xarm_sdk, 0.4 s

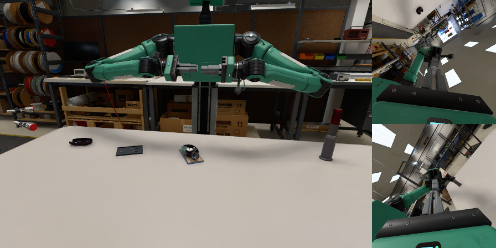R 427 -11 1120, 0 100 0, 71 0 -71, 5. L 430 32 1114, 0 -100 0, 71 0 71, 10. Base. Camera 1291 103 1170, -93 -16 -33, -17 99 0
right.set_servo_cartesian([427.2, -10.8, 1120.1, -90.2, -45.1, 0.3])
right.set_gripper_position(37)
left.set_servo_cartesian([430.2, 32.1, 1114.1, 90.1, 45.0, 0.3])
left.set_gripper_position(75)
base.move(0.0, 0.0, 0.0)

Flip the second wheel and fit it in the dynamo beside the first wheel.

right.set_servo_cartesian([427.3, -10.8, 1120.0, -90.2, -45.0, 0.3])
right.set_gripper_position(0)
left.set_servo_cartesian([429.5, 21.4, 1115.3, 90.1, 44.9, 0.3])
left.set_gripper_position(76)
base.move(-0.1, 0.1, 0.0)
